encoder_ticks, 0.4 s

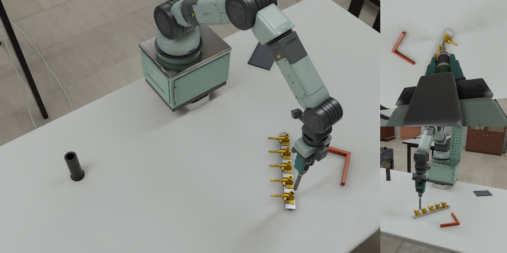R joints -5 49 -1 78 1 53 4, 579 17 206, 0 0 -100, 0 -100 0, 32. Camera 962 -648 1276, -50 35 -79, 57 82 0
1989,2602,2037,2937,2058,2655,2095,32

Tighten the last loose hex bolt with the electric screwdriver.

1987,2600,2038,2939,2058,2655,2096,22
